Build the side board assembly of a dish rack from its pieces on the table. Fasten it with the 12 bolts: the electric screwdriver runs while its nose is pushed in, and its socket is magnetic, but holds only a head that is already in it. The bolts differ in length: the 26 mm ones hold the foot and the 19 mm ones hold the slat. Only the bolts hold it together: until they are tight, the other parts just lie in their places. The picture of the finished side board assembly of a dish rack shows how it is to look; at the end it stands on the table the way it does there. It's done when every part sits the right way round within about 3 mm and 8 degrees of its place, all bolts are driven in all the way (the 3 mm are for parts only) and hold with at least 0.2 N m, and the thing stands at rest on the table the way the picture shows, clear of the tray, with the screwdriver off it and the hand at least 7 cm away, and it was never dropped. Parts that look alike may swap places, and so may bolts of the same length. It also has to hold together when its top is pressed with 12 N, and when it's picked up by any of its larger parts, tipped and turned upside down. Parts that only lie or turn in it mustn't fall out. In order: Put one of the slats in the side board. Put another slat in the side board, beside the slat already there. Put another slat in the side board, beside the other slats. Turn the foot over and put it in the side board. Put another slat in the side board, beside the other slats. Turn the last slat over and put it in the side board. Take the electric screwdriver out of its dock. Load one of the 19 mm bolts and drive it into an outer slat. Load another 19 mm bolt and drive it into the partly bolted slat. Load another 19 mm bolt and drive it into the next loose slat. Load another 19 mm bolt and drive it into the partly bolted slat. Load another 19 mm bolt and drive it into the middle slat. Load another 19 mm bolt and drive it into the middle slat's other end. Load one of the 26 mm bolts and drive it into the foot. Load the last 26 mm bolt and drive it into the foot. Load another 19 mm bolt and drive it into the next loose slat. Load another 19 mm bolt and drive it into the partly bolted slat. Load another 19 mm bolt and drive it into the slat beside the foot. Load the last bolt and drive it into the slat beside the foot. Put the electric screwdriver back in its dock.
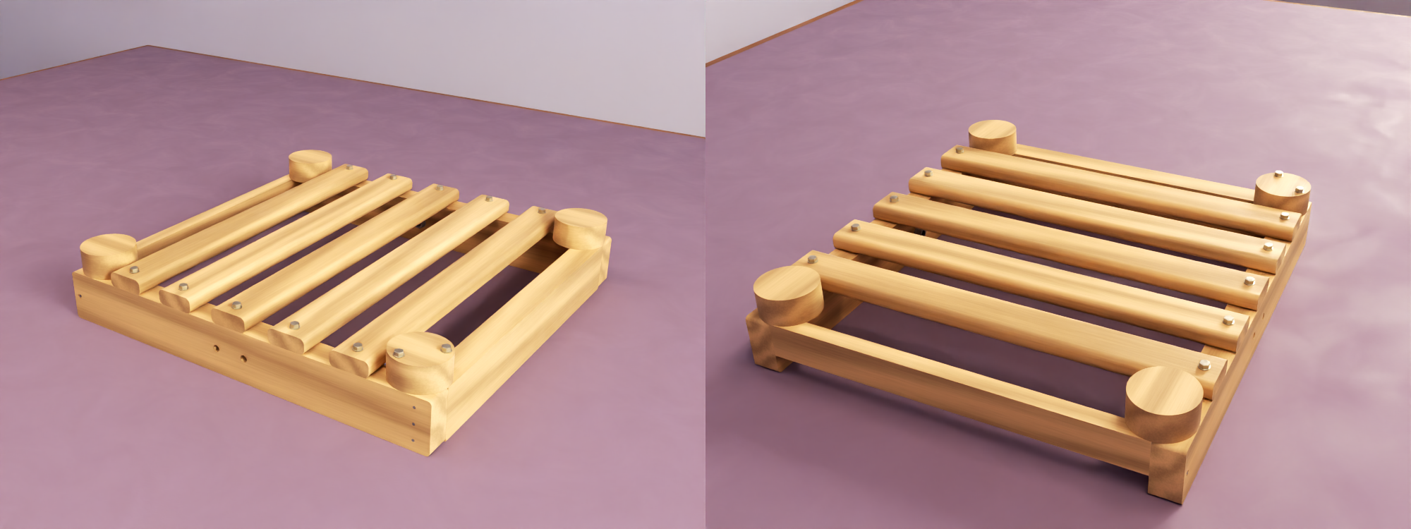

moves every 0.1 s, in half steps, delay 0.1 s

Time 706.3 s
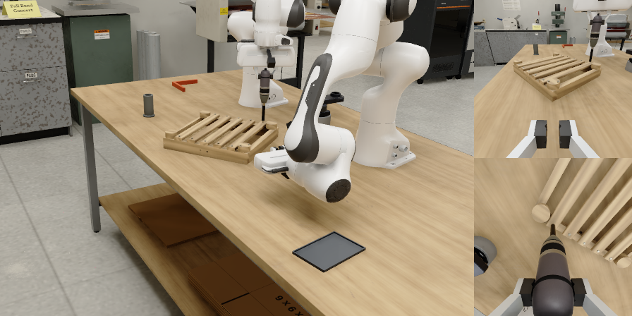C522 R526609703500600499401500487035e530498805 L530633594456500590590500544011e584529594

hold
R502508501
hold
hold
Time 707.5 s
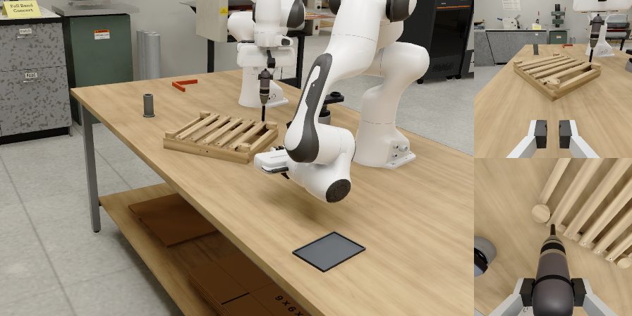C522 R526610703500600499401500487035e530498804 L530633594456500590590500544011e584529594

hold
hold
R502508501
hold
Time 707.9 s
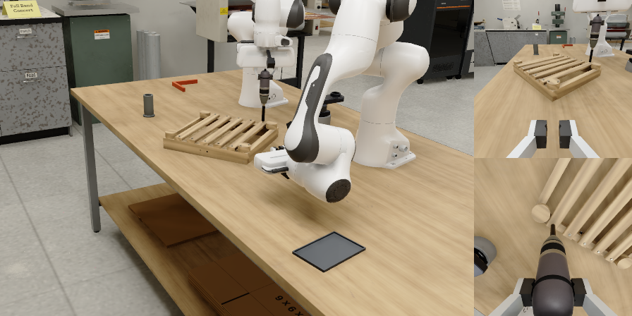C522 R526610703500600499401500487035e530498804 L530633594456500590590500544011e584529594

hold
R500508500
hold
hold
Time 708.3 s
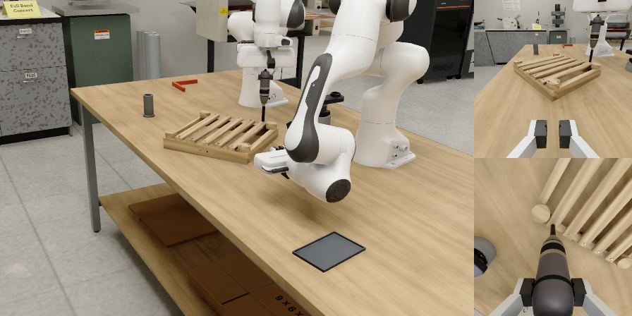C522 R526610703500600500401500487035e530498804 L530633594456500590590500544011e584529594

hold
hold
hold
hold
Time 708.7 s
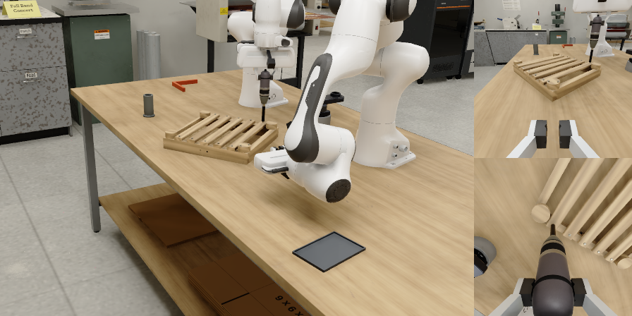C522 R526610702500600500401500487035e530498804 L530633594456500590590500544011e584529594

hold
hold
hold
hold
